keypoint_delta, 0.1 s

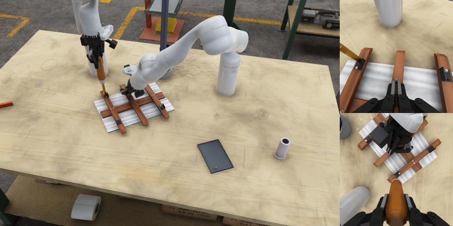R -304 793 1094, 0 100 -1, -23 -1 -97, 30. L -186 960 1088, -38 80 46, 82 6 56, 2. Camera 1014, 0 71 70, 100 0 0

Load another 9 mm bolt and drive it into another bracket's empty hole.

R500503501493501471507501530 L500502499496500498504500503
